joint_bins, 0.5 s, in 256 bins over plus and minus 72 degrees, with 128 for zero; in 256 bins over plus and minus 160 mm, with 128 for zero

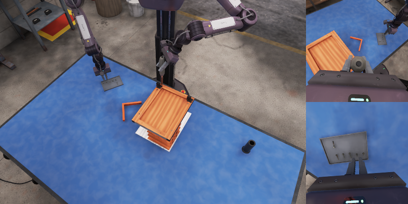R joints 56 56 -120 81 -29 -11 -99, 327 -368 38, 0 1 -100, 56 -83 -1, 10. L joints 35 54 -52 124 -58 -24 72, 419 65 342, 30 -51 -80, -87 -50 0, 29. Torso joints 939. Base. Camera 1208 247 1186, -54 -16 -83, -23 97 -4

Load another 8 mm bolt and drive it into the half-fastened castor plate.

128 128 128 128 128 128 128 24 126 128 127 127 131 127 125 0 128 128 128 128
